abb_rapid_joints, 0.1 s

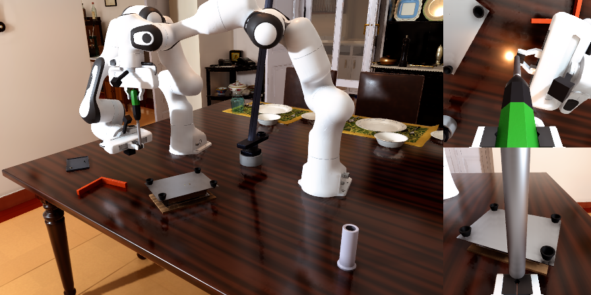R joints -2 17 -10 150 79 89 13, 420 -238 154, 3 99 -11, 100 -3 0, 1. L joints 44 26 19 81 -10 74 77, 418 -229 351, 2 1 -100, 23 -97 -1, 28. Camera 1250 854 632, -73 -59 -35, -63 78 -2
T_ROB_R: MoveAbsJ [-2.3,16.6,-9.9,149.6,79.5,89.1,13.4], vmax, fine, tool0;
T_ROB_R: g_MoveTo 0.9;
T_ROB_L: MoveAbsJ [44.4,26.1,18.9,80.9,-10.1,74.2,77.2], vmax, fine, tool0;
T_ROB_L: g_MoveTo 28.1;

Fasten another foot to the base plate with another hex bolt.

T_ROB_R: MoveAbsJ [-2.3,16.4,-9.9,149.7,79.4,89.1,13.5], vmax, fine, tool0;
T_ROB_R: g_MoveTo 19.9;
T_ROB_L: MoveAbsJ [44.4,26.1,18.9,81.1,-10.1,73.9,77.2], vmax, fine, tool0;
T_ROB_L: g_MoveTo 0.0;
